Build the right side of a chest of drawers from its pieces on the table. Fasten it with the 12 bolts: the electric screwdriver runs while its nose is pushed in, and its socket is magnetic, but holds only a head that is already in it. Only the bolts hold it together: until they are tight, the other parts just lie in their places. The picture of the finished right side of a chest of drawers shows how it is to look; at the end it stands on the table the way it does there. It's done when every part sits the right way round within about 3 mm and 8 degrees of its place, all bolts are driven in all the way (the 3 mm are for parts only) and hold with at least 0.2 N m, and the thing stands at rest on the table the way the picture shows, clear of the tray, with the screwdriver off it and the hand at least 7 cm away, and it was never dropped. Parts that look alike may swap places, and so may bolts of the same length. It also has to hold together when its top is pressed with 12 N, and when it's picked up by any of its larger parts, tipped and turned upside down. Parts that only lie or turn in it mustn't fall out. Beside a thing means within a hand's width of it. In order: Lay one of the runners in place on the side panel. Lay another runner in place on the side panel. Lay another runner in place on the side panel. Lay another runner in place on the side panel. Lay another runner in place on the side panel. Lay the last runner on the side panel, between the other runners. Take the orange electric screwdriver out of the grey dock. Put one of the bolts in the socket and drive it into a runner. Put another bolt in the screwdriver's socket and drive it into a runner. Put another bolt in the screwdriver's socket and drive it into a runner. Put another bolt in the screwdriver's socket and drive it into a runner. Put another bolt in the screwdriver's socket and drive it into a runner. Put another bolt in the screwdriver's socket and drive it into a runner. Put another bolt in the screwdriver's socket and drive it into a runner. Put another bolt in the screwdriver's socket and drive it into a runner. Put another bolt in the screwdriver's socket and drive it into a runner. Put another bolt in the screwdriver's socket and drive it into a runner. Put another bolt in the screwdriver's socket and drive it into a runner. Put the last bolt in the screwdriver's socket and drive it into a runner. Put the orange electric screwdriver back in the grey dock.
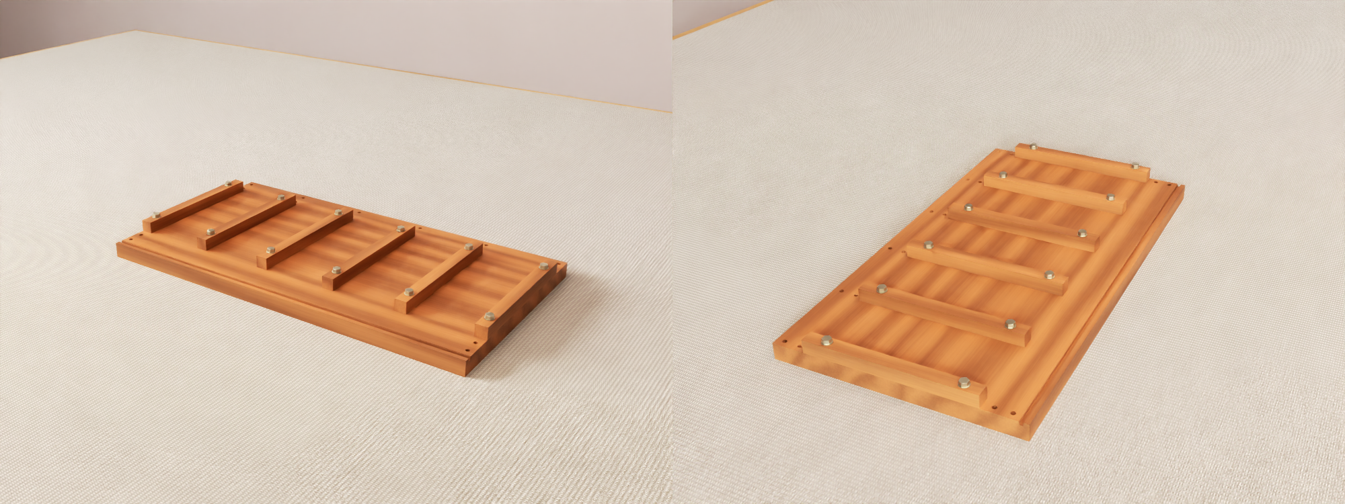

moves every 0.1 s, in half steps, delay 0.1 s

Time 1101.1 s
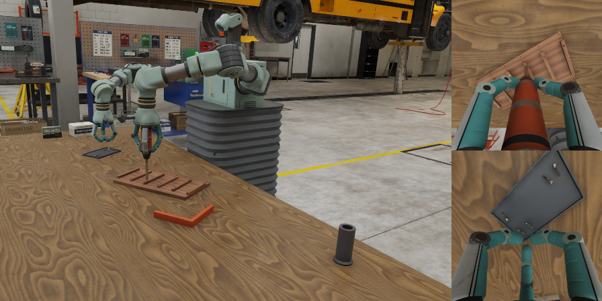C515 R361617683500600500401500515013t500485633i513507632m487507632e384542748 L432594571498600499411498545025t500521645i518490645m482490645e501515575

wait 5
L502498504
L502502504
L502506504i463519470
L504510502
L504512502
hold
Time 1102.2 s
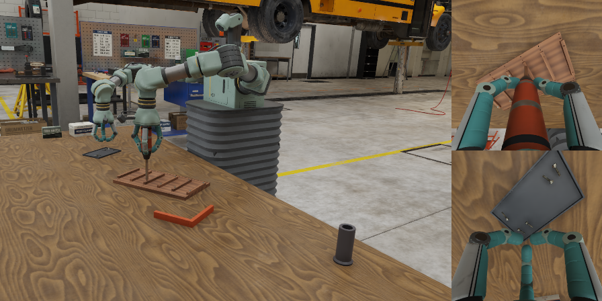C515 R361617683500600500401500515013t500485633i513507632m487507632e384542748 L432594571498600499411498545025t500521645i518490645m482489645e501515575

L502510502
hold
hold
hold
hold
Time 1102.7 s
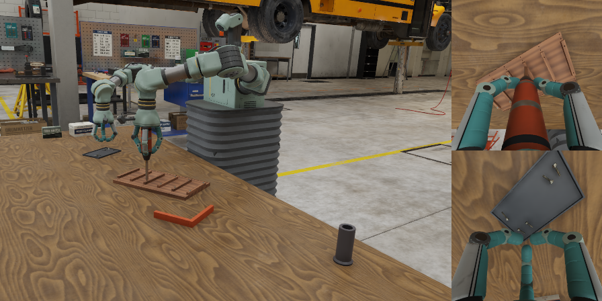C515 R361617683500600500401500515013t500485633i513507632m487507632e384542747 L432595571498600499411499545025t500521645i518490645m482489645e501516575

hold
hold
hold
L504508502
hold
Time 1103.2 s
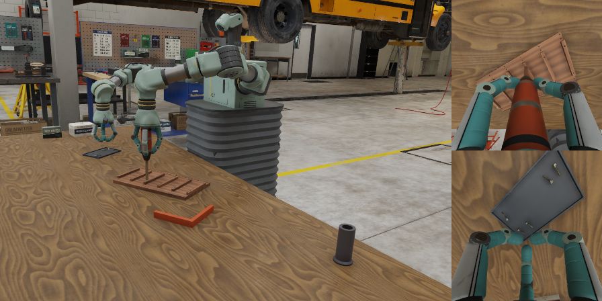C515 R361617683500600500401500515013t500485633i513507632m487507632e384542747 L432595571498600499411499545025t500521645i518490645m482489645e501516575

hold
hold
Lm537518469
hold
L502508502
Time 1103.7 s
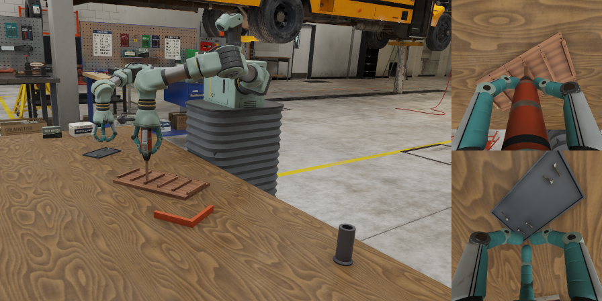C515 R361617683500600500401500515013t500485633i513507632m487507632e384542747 L432596571498600499411499545025t500521645i518490645m482489645e501516575

hold
hold
Lt501475486
Lt501475486
hold
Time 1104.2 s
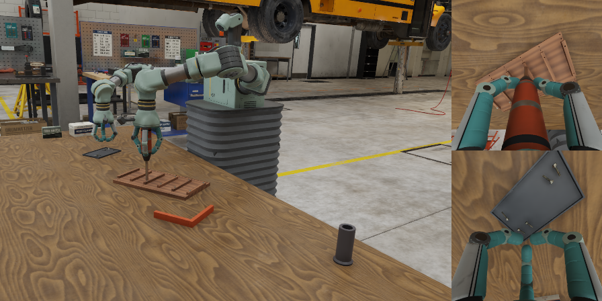C515 R361617683500600500401500515013t500485633i513507632m487507632e384542747 L432596571498600499411499545025t500521645i518490645m482489645e501516575

hold
L504508502
hold
hold
hold
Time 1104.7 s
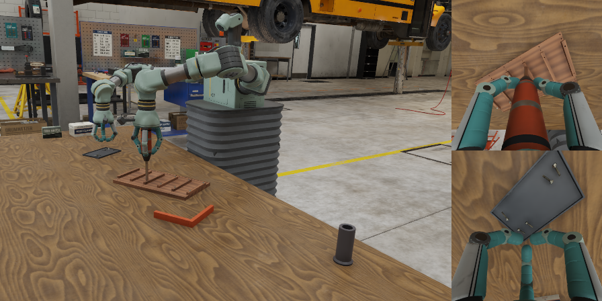C515 R361617683500600500401500515013t500485633i513507632m487507632e384542748 L432596571498600499411499545025t500521645i518490645m482489645e501516575

hold
hold
hold
hold
L502508502
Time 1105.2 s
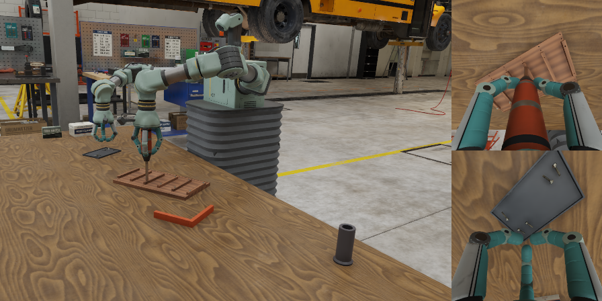C515 R361617683500600500401500515013t500485633i513507632m487507632e384542748 L432596571498600499411499545025t500521645i518490645m482489645e501516575

hold
hold
Lt501475486
L504508502t501475486
Lt501475486
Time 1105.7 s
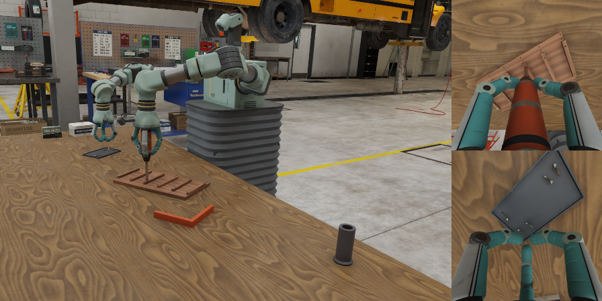C515 R361617683500600500401500515013t500485633i513507632m487507632e384542747 L432596571498600499411499545025t500521645i518490645m482489645e500516575

Lt501475486
hold
hold
hold
hold
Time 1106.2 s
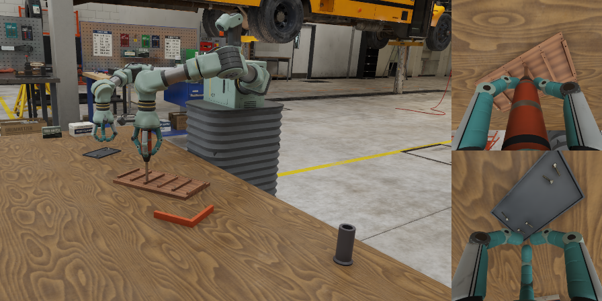C515 R361617683500600500401500515013t500485633i513507632m487507632e384542747 L432597571498600499411499545025t500521645i517489645m482490645e501517575

Li465521470
Lm538517469
hold
hold
hold
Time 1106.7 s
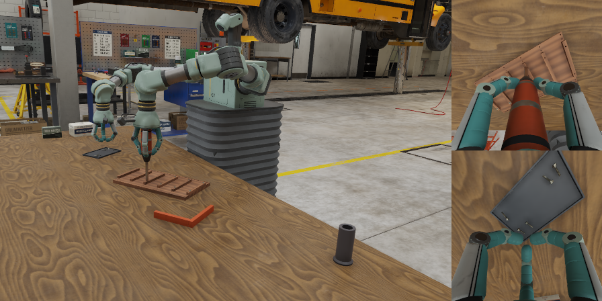C515 R361617683500600500401500515013t500485633i513507632m487507632e384542747 L432597571498600499411499545025t500521645i517489645m482490645e501517575

hold
hold
hold
Lm538516469
L504504502i464521470
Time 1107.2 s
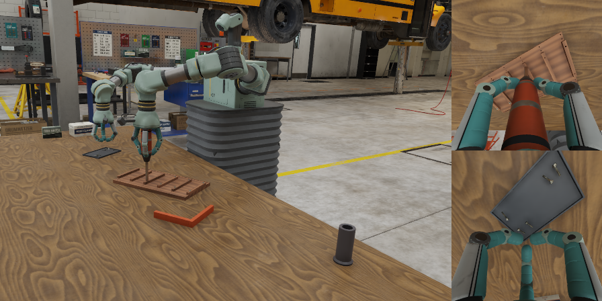C515 R361617683500600500401500515013t500485633i513507632m487507632e384542748 L432597571498600499411499545025t500521645i517489645m482490645e501517575

L504496502
L504492502504500500500
L506490501506500503500
L508494497510500505500i464521469
L511494491513500509500
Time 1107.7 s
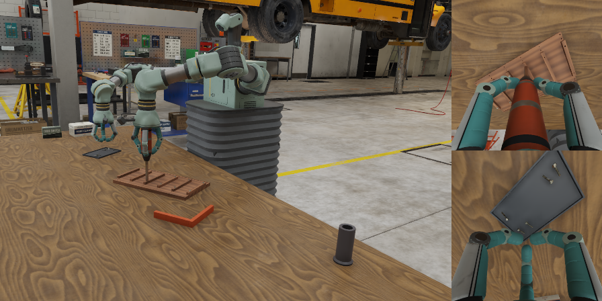C515 R361617683500600500401500515013t500485633i513507632m487507632e384542748 L432596570498600499411498545025t500521645i517489645m482490645e501516575

L513496487517500512500
L516496483521500514500
L516498481523500514500
L518498479523500514500
L518498481523500514500
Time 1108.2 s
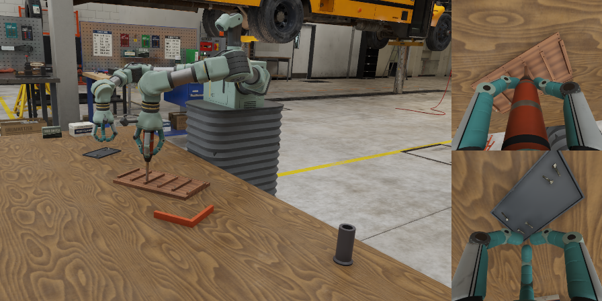C515 R361617683500600500401500515013t500485633i513507632m487507632e384542748 L434596568491599510411487544025t500521645i517490645m482490645e507519572

L518500481523500514500
L518500481521500514500
L516498483521500514500m538516469
L513498485519500512500
L511496487515500511500
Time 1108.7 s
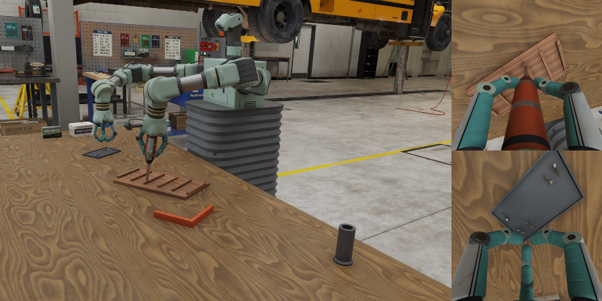C515 R361617683500600500401500515013t500485633i513507632m487507632e384542748 L436596564482596523413473541025t500521645i518490645m482490645e514525569

L509492491513500509500i464521470
L508486495509500507500i464521469
L506478497
L504470500504500502500
L502464502
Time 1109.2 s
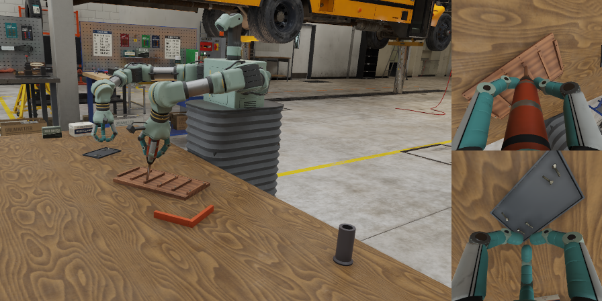C515 R361617682500600500401500515013t500485633i513507632m487507632e384542748 L438596562477592531415465539025t500521645i518490645m482489645e517528568

L504464502t500475485
L502464502
L502468502
L502476502
hold
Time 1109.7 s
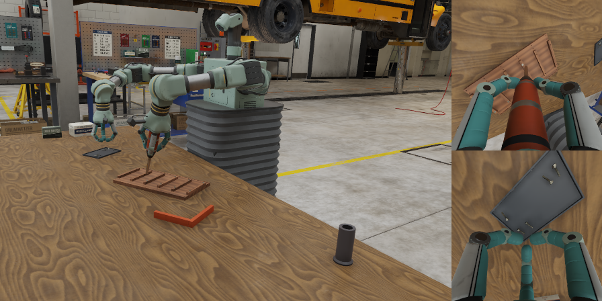C515 R361617683500600500401500515013t500485633i513507632m487507632e384542748 L438591562476592532415464538025t500521645i518490645m482490645e518525568

hold
hold
hold
hold
hold
hold
hold
hold
hold
hold
hold
hold
hold
hold
hold
hold
hold
hold
hold
hold
Li464521470
hold
hold
hold
hold
hold
hold
hold
hold
hold
hold
hold
hold
hold
hold
hold
hold
hold
hold
hold
hold
hold
hold
hold
hold
hold
hold
hold
hold
hold
hold
hold
hold
hold
hold
hold
hold
hold
hold
hold
hold
hold
hold
hold
hold
hold
hold
hold
hold
hold
hold
hold
hold
hold
hold
hold
hold
Lm538517469
hold
hold
Lt500474485
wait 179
Lt500474484
hold
hold
hold
hold
hold
hold
hold
hold
hold
hold
hold
hold
hold
hold
hold
hold
hold
hold
hold
hold
hold
hold
hold
hold
hold
hold
hold
hold
hold
hold
hold
hold
hold
hold
hold
hold
hold
hold
hold
hold
hold
hold
hold
hold
hold
hold
hold
hold
hold
hold
hold
hold
hold
R502500500
R502506498500502500500
R505522490500506500500
R507536487500508500500
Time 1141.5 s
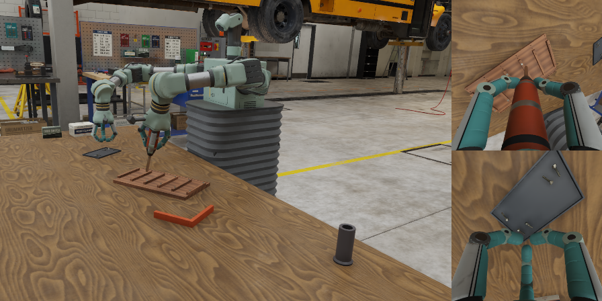C515 R361617682500600500401500515013t500485633i513507632m487507632e384542747 L438589562476592532415464538025t500521645i518490645m482490645e518525568

R507544485500510500500
R507542487
R505532490
R504524496
R502512500
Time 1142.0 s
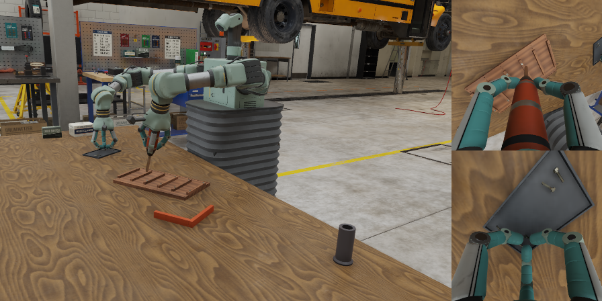C515 R362625679500600501402500520013t500485633i513507632m487507632e385547744 L438589562476592532415464538025t500521645i518490645m482490645e518525568

R502506502t500501500
R502502502500502500500t500503498i497498498m503498498
Rt500505497i494497496m506497496
Rt500505497i493496495m507496495
Ri495497497m505497497
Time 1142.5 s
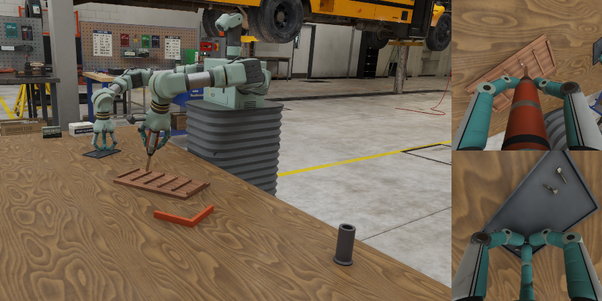C515 R363627679500600501402500520008t500488631i510506631m490506631e385548743 L438589562476592532415464538025t500521645i518490645m482490645e518525568

Rt500503500i497498499m503498499
Rt500500501i499500501m501500501
Rt500502500i497499499m503499499
R502498500500504500500t500502499
R504498496500518500500i497499499m503499499
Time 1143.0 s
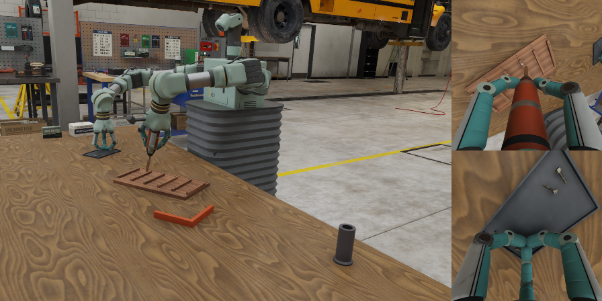C515 R363627679500600501402500521001t500490631i507503630m493504630e385548743 L438589562476592532415464538025t500521645i518490645m482490645e518525568

R505498490500534502500
R507498485500548502500m503498499
R508498483500554502500t500503499i496498498m504498498
R508498481498556500500i495498497m505497497
R510498483498556500500
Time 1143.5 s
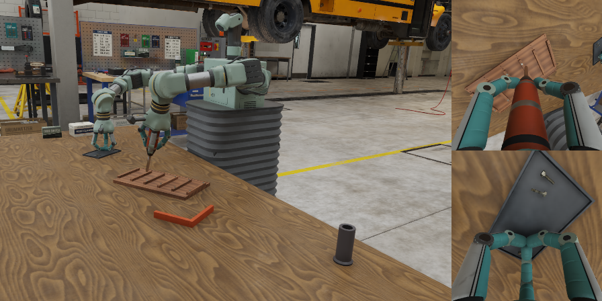C515 R363627677500600501409499541001t500491631i507503630m493504630e385549741 L438589562476592532415464538025t500521645i518490645m482490645e518525568

R510500483498556500500t500504498
R509500485500552500500t500503499i496499499m504498499
R505500488500538500500
R505500494t500502499i497499499m503499499
Rt500500499i499500499m501499499
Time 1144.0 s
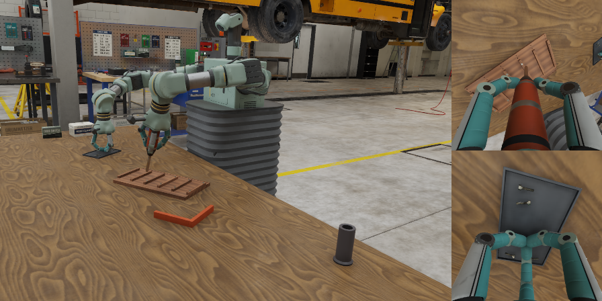C515 R365627673500600500429500570000t500492632i507503631m493504631e385550739 L438589562476592532415464538025t500521645i518490645m482490645e518525568

Rt500499499i501500499m499500499
Rt500497500i502501500m498501500
Rt500496500i503502500m496502500
Ri504502501m496502501
Rt500497500i503502501
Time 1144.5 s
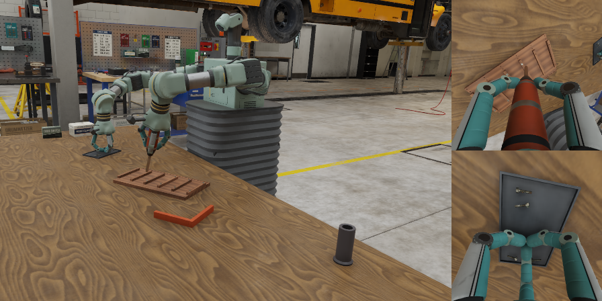C515 R365627672500600500432500573004t500489631i509504630m491504630e385551738 L438589562476592532415464538025t500521645i518490645m482490645e518525568

hold
Rt500499501i501502501m499501501
Rt500499501i501502501m499501501
R500492502
R500484504500496500500i501501501m499501501
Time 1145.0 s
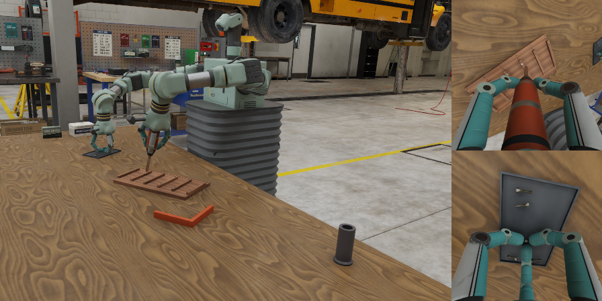C515 R365627672500600500431500573011t500486632i512507631m488506632e385551738 L438589562476592532415464538025t500521645i518490645m482490645e518525568

R499476506500486500500
R499476508500462500500
R497478512500436500500
R495482514500412500500
R493484515500398500500
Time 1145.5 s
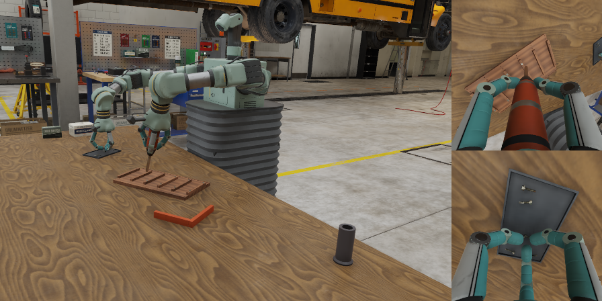C515 R364624673500600500421500562013t500485632i512507632m487507632e385548739 L438589562476592532415464538025t500521645i518490645m482490645e518525568

R493488515500396500500
R493488515500402500500
R495492512500426500500
R497494510500452500500
hold
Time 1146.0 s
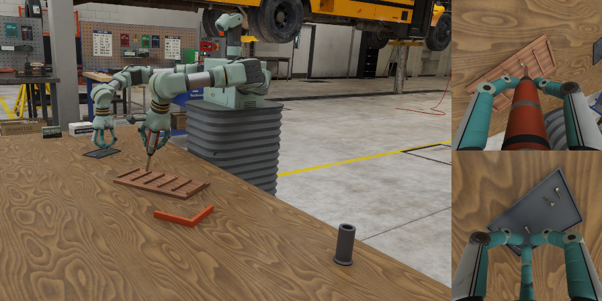C515 R363622676500600501400500501013t500485632i512507632m487507632e385544740 L438589562476592532415464538025t500521645i518490645m482490645e518525568

R500498504500490500500
hold
hold
hold
hold
hold
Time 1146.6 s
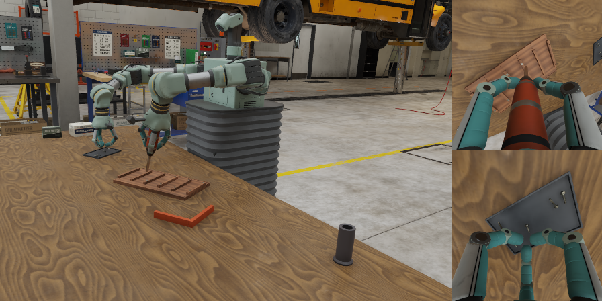C515 R362622676500600500400500491013t500485632i512507632m487507632e385543740 L438589562476592532415464538025t500521645i518490645m482490645e518525568

hold
hold
hold
hold
hold
hold
hold
hold
hold
hold
hold
hold
hold
hold
hold
hold
hold
hold
hold
hold
hold
hold
Lm538517470
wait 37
Li464520471
hold
hold
hold
hold
hold
hold
hold
hold
hold
hold
hold
hold
hold
hold
hold
hold
hold
hold
hold
hold
hold
hold
hold
hold
hold
hold
R502498502500496500500
R500500502500488500500
R500508498500470500500
R499516494500452500500
R499522490500446500500
R497524492498452500500
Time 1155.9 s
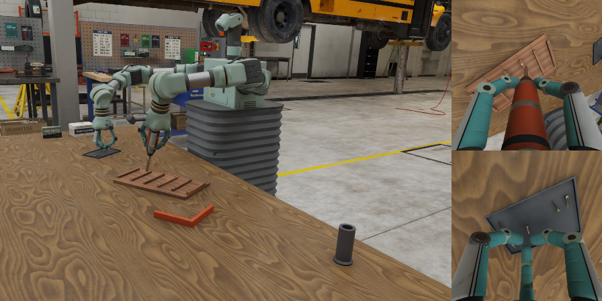C515 R362623676500600501402500479013t500485632i512507632m487507632e385544739 L438589562476592532415464538025t500521645i518490645m482490645e518525568

R499520494498468500500
R498516500
R500512502
R502510502
Li465521470
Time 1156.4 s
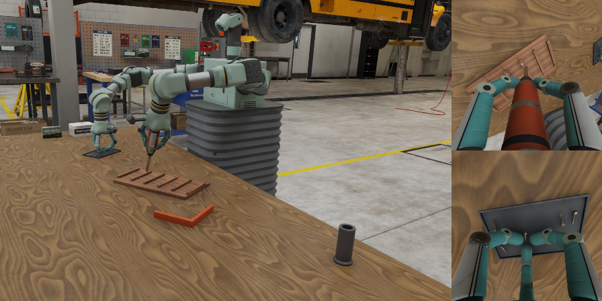C515 R361627674500600500409500458013t500485632i512507632m487507632e385546737 L438589562476592532415464538025t500521645i518490645m482490645e518525568

hold
Ri501500501m499501501 Li465521471
hold
Rt500502500i498498499m503499499
Rt500504498i495497497m505497497
Rt500505498i493496496m507496496
Rt500504498
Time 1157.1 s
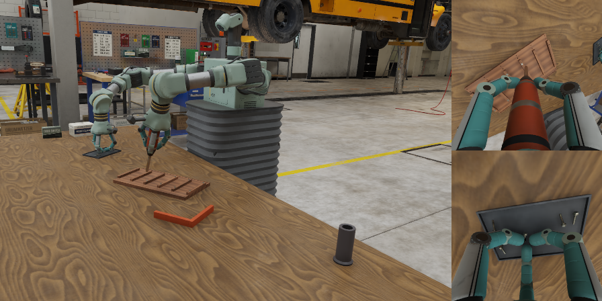C515 R361628674500600500409500458009t500487631i511506631m489506631e385546737 L438589562476592532415464538025t500521645i518490645m482490645e518525568

Rt500503499i496498498m504498498
hold
Rt500500501i499499500m501500501
hold
Rt500500501
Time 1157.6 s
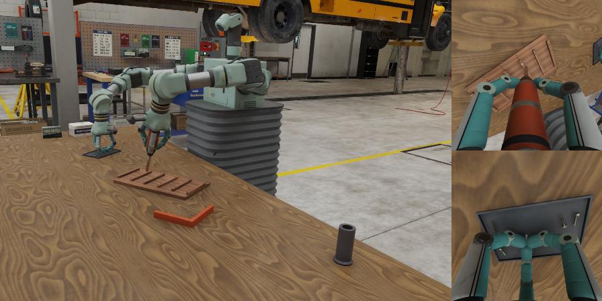C515 R361628674500600500409500458000t500491630i507504629m493504629e385546737 L438589562476592532415464538025t500521645i518490645m482490645e518525568

Rt500501501
hold
hold
Rt500501500i498499499m502499500
hold
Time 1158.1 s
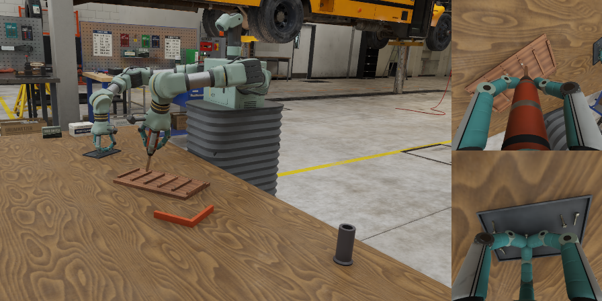C515 R362628674500600500409500458000t500491630i507504630m493504630e385546737 L438589562476592532415464538025t500521645i518490645m482490645e518525568

hold
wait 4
Rt500502499
hold
hold
hold
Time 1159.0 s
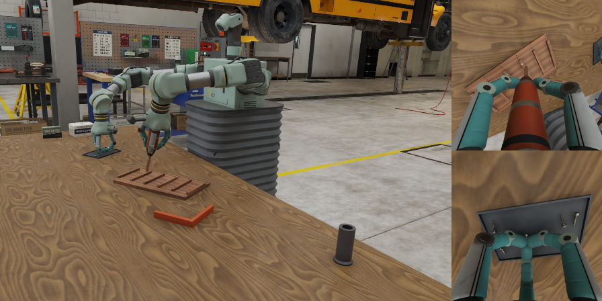C515 R361628674500600500409500458000t500491631i507504631m494504630e385546737 L438589562476592532415464538025t500521645i518490645m482490645e518525568

Ri498499499
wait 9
Ri498499500 L501494506
R502498502 L501494510500502500500
R502488502 L497492532502504502500
R502476502t500502500m502499499 L491492557503506506500
R512458503496502498500i497498499e497488510 L486490589505508508500
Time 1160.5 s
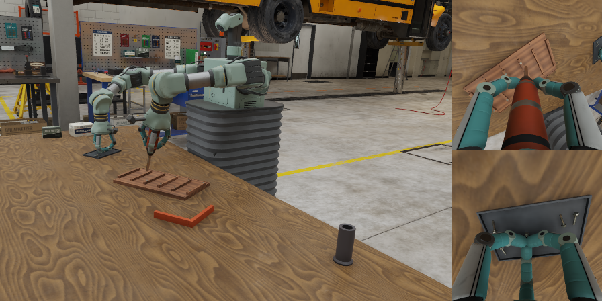C515 R362628674500600500409500458000t500491631i507504631m493504631e385546737 L437589564476591533415464539025t500521645i518490645m482490645e518525568

R524442502490506495500i497498498 L484488615507510511500e508500499
R552444503479514486500t500502499m503498499 L483486631507512513500
R582454505468520475500 L482484641509514513500
R612474506459528464500 L480486643509514515500
R630488505453530458500t500503499i496498498 L479488645509514513500
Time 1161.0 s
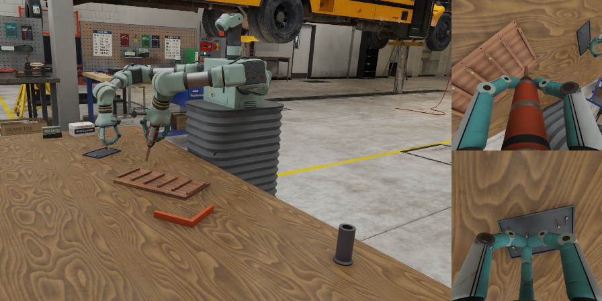C515 R370619674507599489407503464000t500492632i507504632m494503631e384543745 L434587586472588539421456543025t500521645i518490645m482490645e520524568

R638494502450532453500 L479488645509512515500
R640498502450532451500 L479488645509512515500e465504507
R632496503454530452500m504498498 L482488643509512515500i464520471
R618496504460526454500t500503498 L482488643509512515500
R588496502471518465500i496497497 L482488641509512515500
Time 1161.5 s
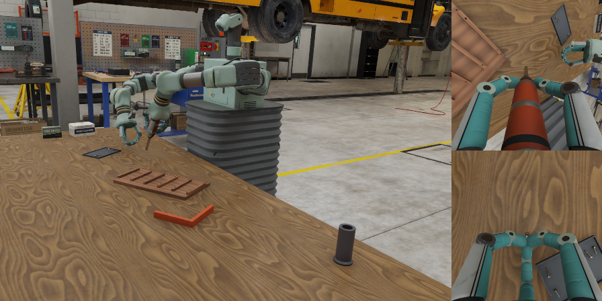C515 R397618673530585456405523480000t500492632i507504632m494504632e388556766 L429586614467583546430446547025t500521645i518490645m482490645e516526568

R556498501480512476500 L482490643509512515500
R530498501 L482490639509512515500
L482492635507512515500e430500524
L482500619507510513500
L479512599505508510500
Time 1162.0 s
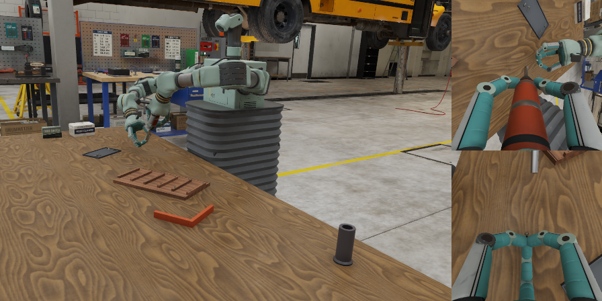C515 R406618673537575444407534484000t500492632i507504632m494503632e392563775 L425585641464577553439438549025t500521645i518490645m482490645e505526571

L479526575
L481532555
L485532537
L488524523
L495514514
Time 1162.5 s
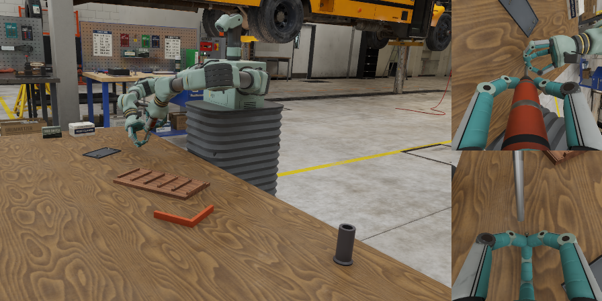C515 R406618673537574444407534484000t500492632i507504632m494503632e392563775 L421589654463575555443435550025t500521645i518490645m482490645e494528576

L499506508
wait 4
L502496500
hold
hold
hold
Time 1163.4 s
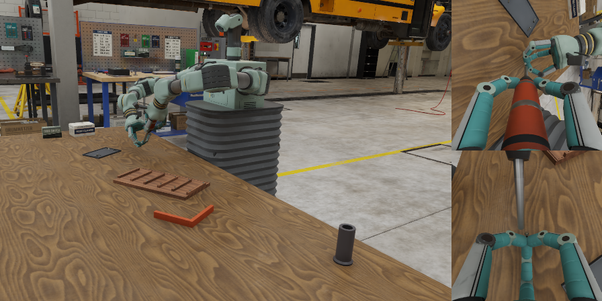C515 R406618673537574444407534484000t500492632i507504632m494503632e392563775 L419592656463575555443435550025t500521645i518490645m482490645e491530577

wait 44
L502498500
L498498500
L492500499
L490500499
L492500499
R502496500 L496500500
hold
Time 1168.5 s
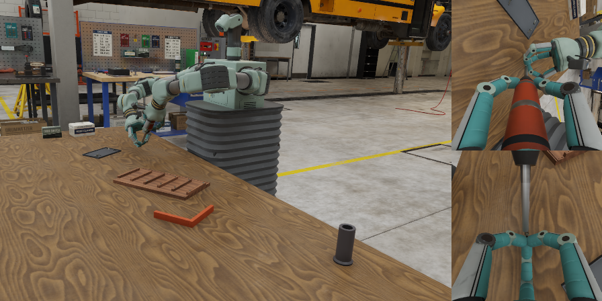C515 R406618673537574444407534484000t500492632i507504632m494503632e392563775 L418593656463575555443435550025t500521645i518490645m482490645e490531577

L500498502
hold
hold
hold
hold
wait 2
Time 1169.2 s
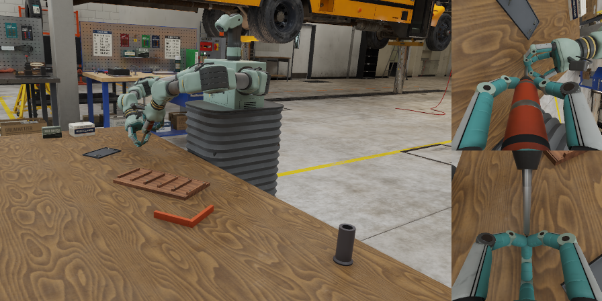C515 R406618673537574444407534484000t500492632i507504632m494503632e392563775 L417593656463575555443435550025t500521645i518490645m482490645e490531578

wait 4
Lt501474484
Lt501474484
Lt501474484
Lt501474484
Lt501474484
Lt501474484
Lt501474484
Lt501474484
Lt501474484
Lt501474484
Lt501474484
Lt501474484
Lt501474484
Lt501474484
Lt501474484
Lt501474484
Lt501474484
Lt501474484
L502498502t501474484
L500502504t501474484
Lt501474484
Lt501474484
Lt501474484
Lt501474484
Lt501474484
Lt501474484
L504494500t501474484
L506492499t501474484
L506490497t501474484
